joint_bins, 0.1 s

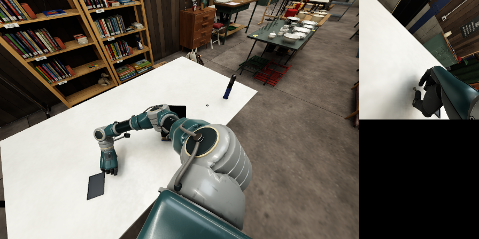R joints 51 31 -74 62 108 -78 -127, 493 -84 12, 9 25 -96, -77 64 9, 4, tips 18 33 106, 18 61 108, 6 43 74, -10 40 66, -22 39 59. Torso joints 760. Base. Head -64 52. Camera 87 -71 714, 27 -55 -79, -90 -44 0

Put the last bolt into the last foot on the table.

123 132 131 132 130 134 124 10 128 128 128 128 128 128 128 128 128 128 128 128 128 128 128 128 128 128 128 128 128
